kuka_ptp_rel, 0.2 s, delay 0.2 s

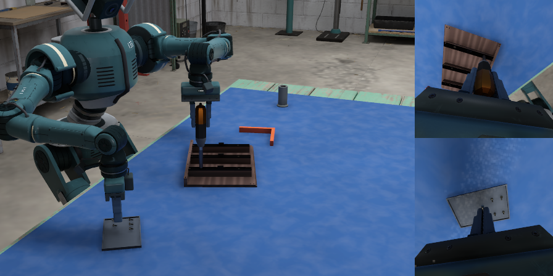R joints 75 57 -78 78 -98 88 154, 518 -396 45, 0 0 -100, -72 69 0, 2. L joints 97 7 -85 73 -84 98 18, 487 -21 181, -2 0 -100, -76 -65 1, 32. Torso joints 292. Base. Camera 1478 -1224 747, -58 73 -37, 78 62 -1

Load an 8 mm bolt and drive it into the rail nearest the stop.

R: PTP_REL {A1 -0.02, A2 0.00, A3 0.00, A4 -0.05, A5 0.01, A6 -0.02, A7 -0.05}
R: GRIP(0.0)
L: PTP_REL {A1 -0.07, A2 -0.43, A3 -0.09, A4 -0.63, A5 -0.11, A6 -0.08, A7 -0.21}
L: GRIP(0.1)
